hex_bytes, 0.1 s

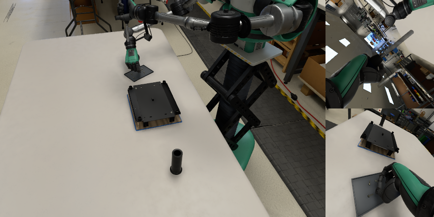R -131 801 1168, 22 98 -3, 1 -3 -100, 0, tips 18 40 105, 20 52 107, 6 45 63, -10 43 56, -22 42 51. L -227 431 1088, -100 6 6, -7 -13 -99, 0, tips 35 -64 102, 20 -38 67, 5 -37 67, -9 -33 63, -22 -32 60. Base. Camera 819, 0 68 73, 100 -1 0

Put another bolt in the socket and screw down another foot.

80B81B7C07CA837823FFF8008008008008008008008008008008008008008008007F97F17FD8557EF7EDFFF800800800800800800800800800800800800800800800800800800
